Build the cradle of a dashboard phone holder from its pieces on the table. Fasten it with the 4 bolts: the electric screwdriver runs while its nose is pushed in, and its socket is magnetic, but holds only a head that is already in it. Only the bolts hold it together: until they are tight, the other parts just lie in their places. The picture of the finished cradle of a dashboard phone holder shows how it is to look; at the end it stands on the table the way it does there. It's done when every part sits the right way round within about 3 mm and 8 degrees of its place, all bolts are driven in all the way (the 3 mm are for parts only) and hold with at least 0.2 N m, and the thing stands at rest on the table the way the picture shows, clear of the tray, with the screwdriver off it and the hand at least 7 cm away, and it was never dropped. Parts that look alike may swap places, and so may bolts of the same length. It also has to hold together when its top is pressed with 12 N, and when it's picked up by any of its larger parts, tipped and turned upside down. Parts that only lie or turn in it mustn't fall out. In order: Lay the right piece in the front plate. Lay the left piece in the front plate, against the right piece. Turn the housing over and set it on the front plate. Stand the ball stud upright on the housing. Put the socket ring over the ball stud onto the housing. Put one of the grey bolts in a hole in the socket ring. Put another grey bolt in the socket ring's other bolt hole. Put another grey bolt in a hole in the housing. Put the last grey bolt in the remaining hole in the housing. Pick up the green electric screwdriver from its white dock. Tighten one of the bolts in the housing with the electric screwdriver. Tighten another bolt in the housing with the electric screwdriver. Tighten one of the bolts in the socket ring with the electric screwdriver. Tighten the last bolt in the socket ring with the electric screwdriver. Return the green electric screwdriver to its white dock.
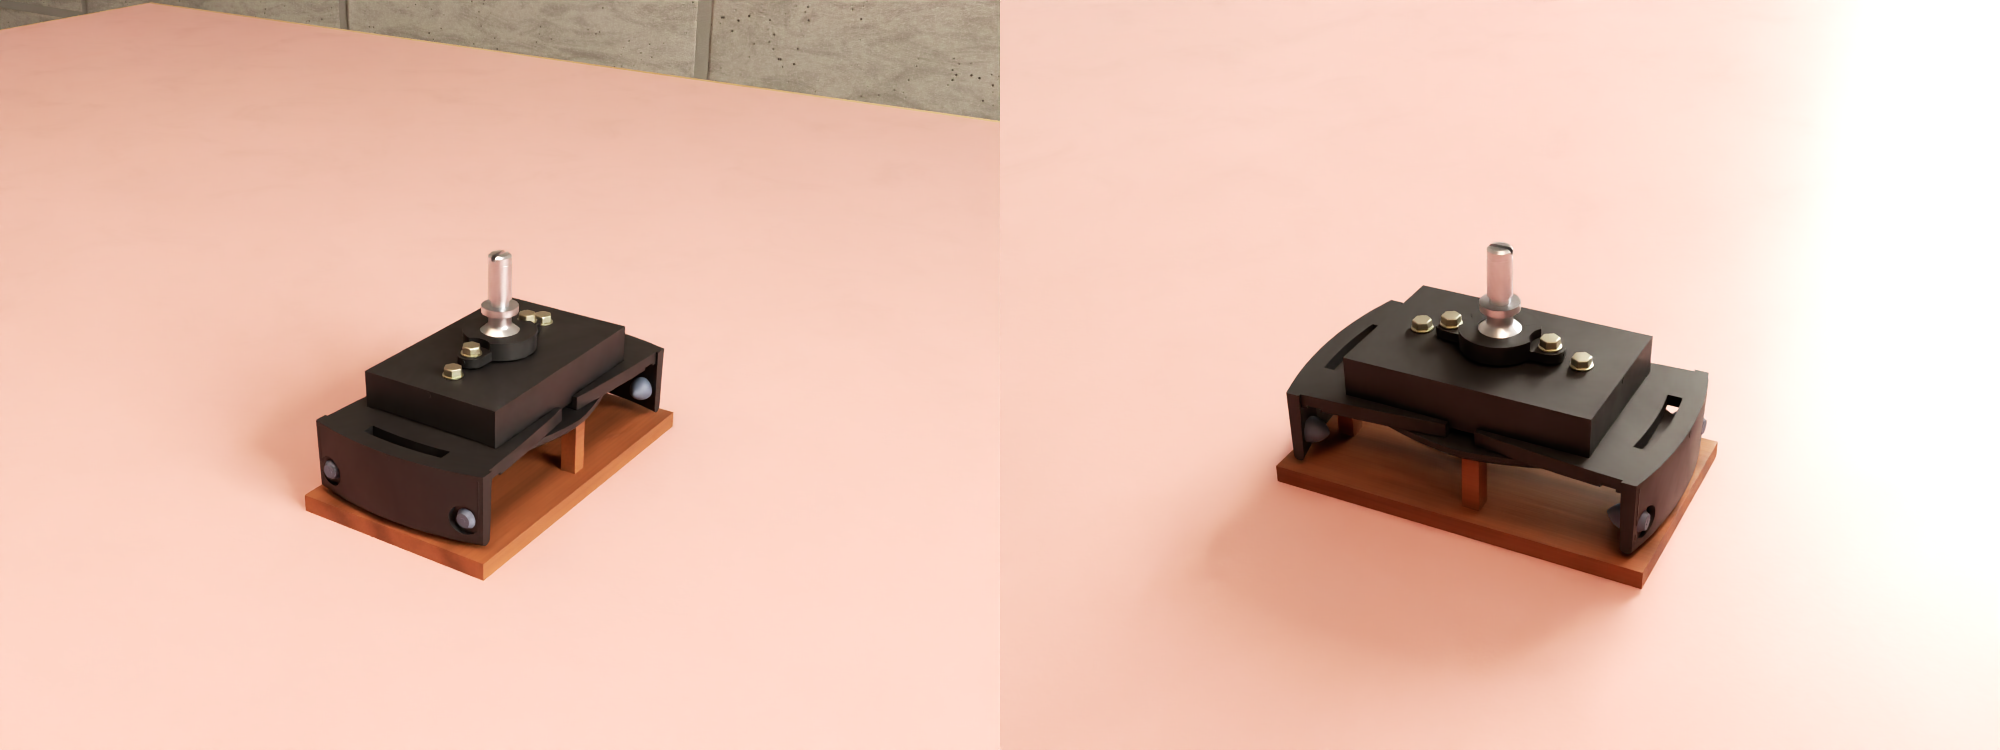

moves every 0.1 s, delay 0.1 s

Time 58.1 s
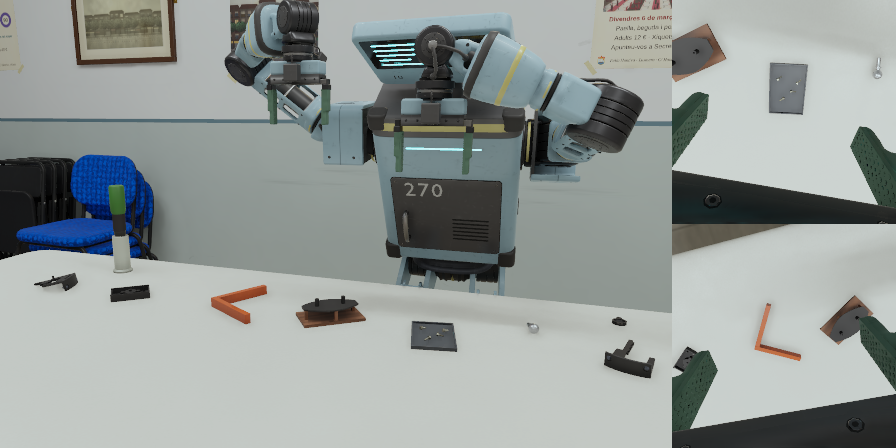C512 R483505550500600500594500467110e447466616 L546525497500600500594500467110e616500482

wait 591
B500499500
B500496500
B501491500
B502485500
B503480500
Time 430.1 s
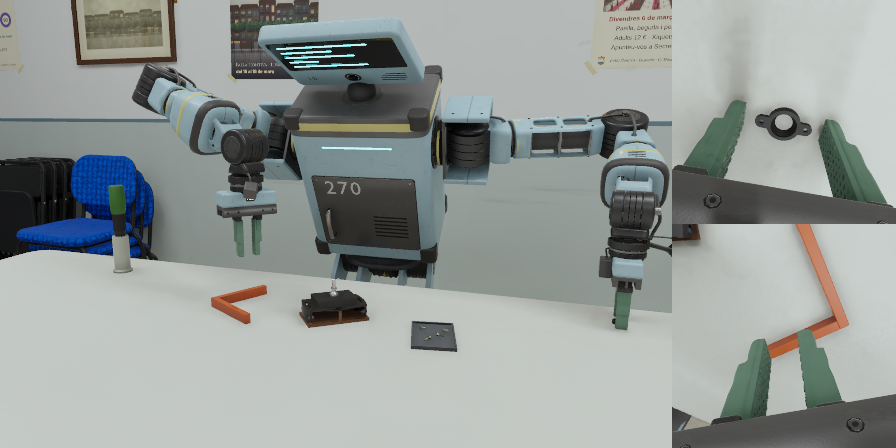C512 R458569517500600499411500454023e403486564 L638597492501600500458501409043e664510557

hold
hold
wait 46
Le500496499
Le499492497
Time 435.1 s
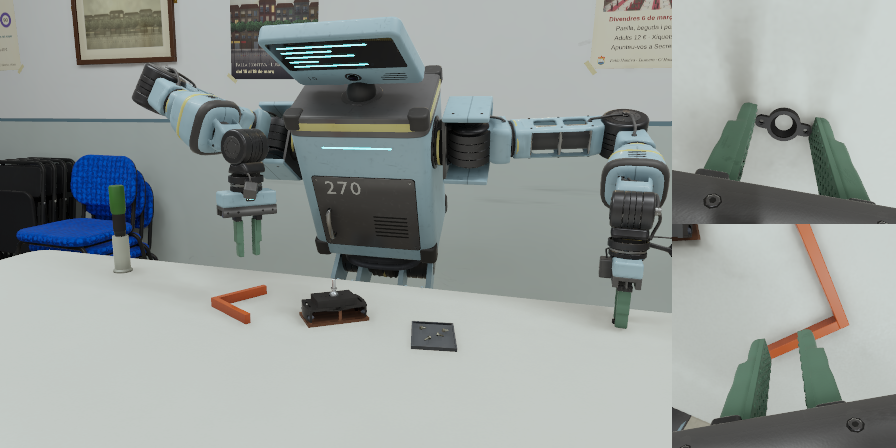C512 R458569517500600499411500454023e404485564 L638597492501600500458500409042e664510557

Le498491496
Le498492497
Le498491496
Le498490496
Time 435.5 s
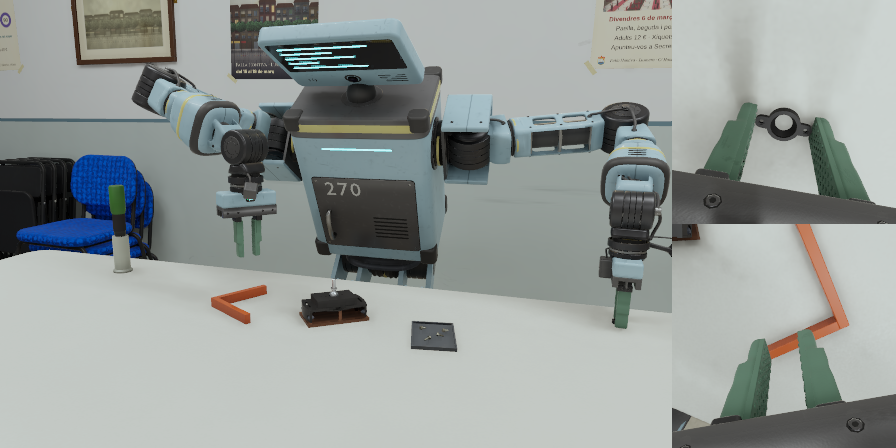C512 R458569517500600499411500454023e403486564 L638597492501600500458501409042e664506555

Le498490496
Le498491496
Le498490495
Le497490495
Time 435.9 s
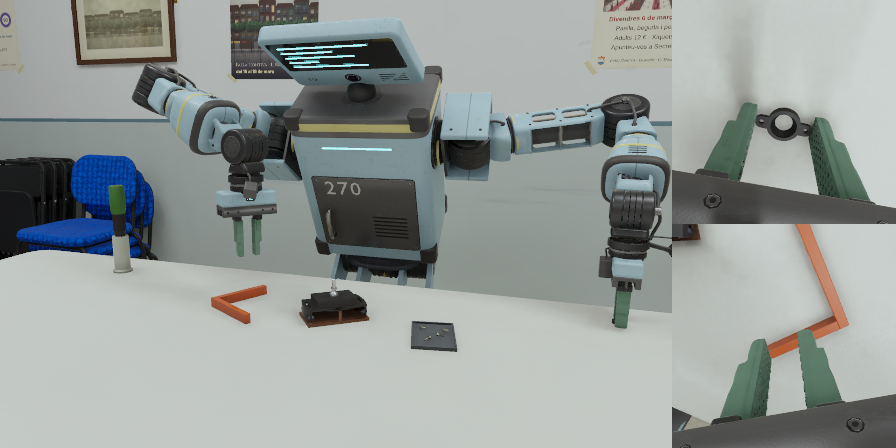C512 R458569517500600499411500454023e403485564 L638597492501600500458501409042e663502553

Le497490495
Le496490495
Le496488494
Le496489493
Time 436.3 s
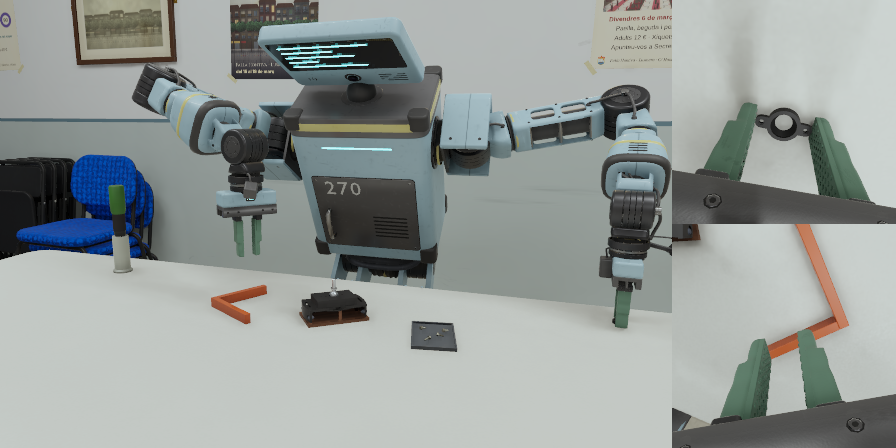C512 R458569517500600499411500454023e403486564 L638597492501600500458501409042e661497551

Le495488493
R500501500501500500520 L500500500e494488493
R503498499501500497500 L499497500
R507496497500499494500 L499493500
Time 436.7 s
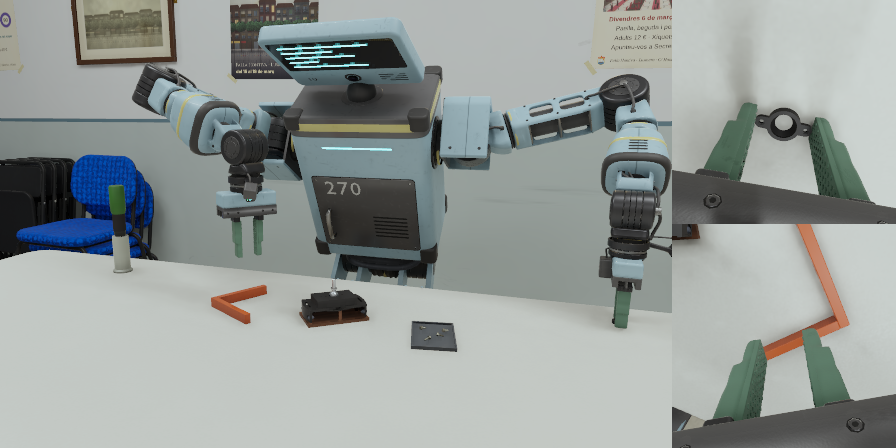C512 R458569517502600500411502454043e403486564 L638596492501600500458501409042e659492548

R513494496501499489500 L500487499
R519491495502498483500 L500481499
R524489495502498478500 L495476500500500502500e500489511
R528487494502498476500 L487475502499500505500
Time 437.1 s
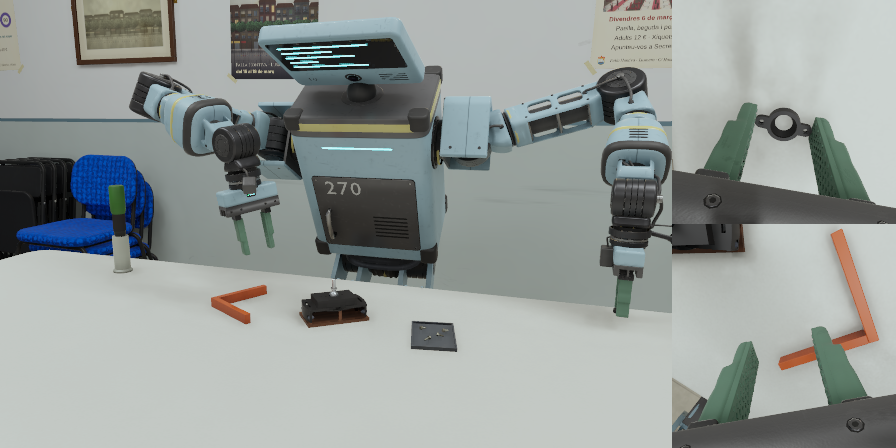C512 R466565515526597502416524452043e399492566 L637588492500600500458500409042e658488551

R529486493501498475500 L476477504499500509500
R529486492501498475500 L464481505499500514500
R527485492502498475500 L453483505498500518500
R526484492502498474500 L446484506498500520500
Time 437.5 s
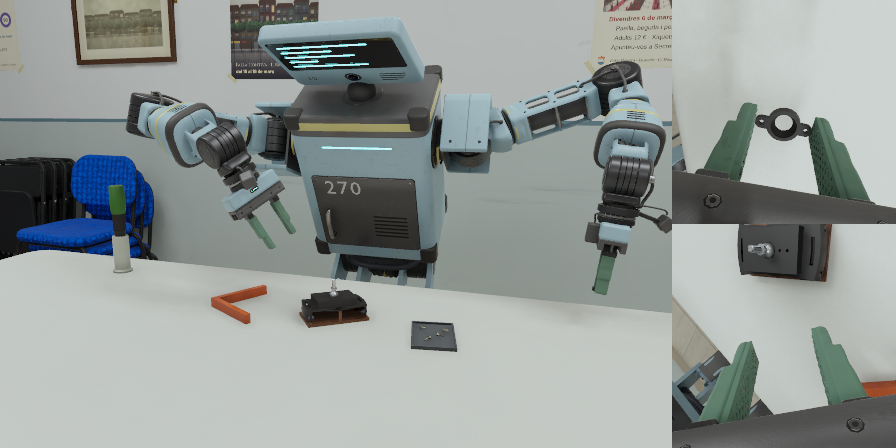C512 R479559511560580506432554450043e396503566 L622579494480598497459489410042e659486556

R526484493501498475500 L444483506498499520500
R526484493501499475500 L444481506498500521500
R525484494501499475500e502529497 L447481506498500521500
R524484494500499475500 L448481505498500521500
